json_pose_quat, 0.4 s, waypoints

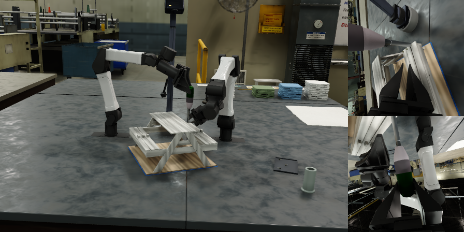R 131 103 261, 23 88 -41, -97 26 -1, 35. L 187 117 136, -37 -69 -62, 20 59 -78, 14. Camera 1751 82 589, -96 -3 -27, -4 100 3
{"right": {"position": [0.131, 0.103, 0.261], "rotation": [0.430, -0.514, 0.665, 0.328], "gripper": 0.035}, "left": {"position": [0.187, 0.117, 0.136], "rotation": [0.128, -0.175, -0.882, 0.419], "gripper": 0.014}}

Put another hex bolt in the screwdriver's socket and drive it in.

{"right": {"position": [0.130, 0.102, 0.261], "rotation": [0.430, -0.516, 0.664, 0.328], "gripper": 0.025}}
